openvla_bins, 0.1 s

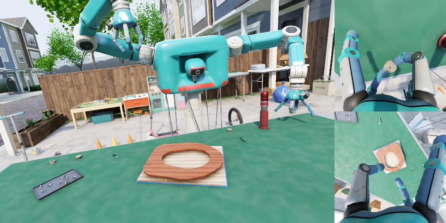R -140 -239 667, 17 95 26, 97 -21 11, 38, tips 0 -26 123, 96 0 109, 0 26 123, -96 0 109. L 677 7 944, 7 97 24, -76 20 -62, 19, tips 0 17 111, 83 0 118, 0 -15 111, -85 0 118. Base. Camera 382, -12 -96 -25

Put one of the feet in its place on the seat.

137 130 128 130 129 115 77 128 128 128 128 128 128 128 128 128 128 128 128 120 115 121 126 121 138 10 128 128 128 128 128 128 128 128 128 128 128 128 128 128 128
